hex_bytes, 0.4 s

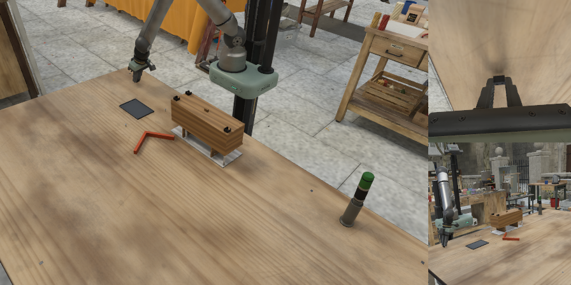R -361 828 1471, -27 94 18, -55 0 -83, 18. Base. Camera 1620, 4 65 76, 100 -6 0

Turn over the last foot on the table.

7C680781B816DA7801FFF800800800
